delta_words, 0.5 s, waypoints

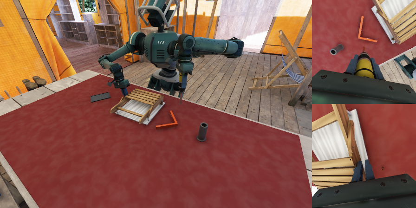R -232 536 877, 23 97 -12, -85 26 47, 9. L 130 341 668, 0 100 0, -17 0 98, 34. Base. Camera 598, -1 57 82, 100 2 0

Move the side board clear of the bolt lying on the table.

R right 15 down 1 near 7 tipaway 0 open 1 L up 1 close 34 B500500500
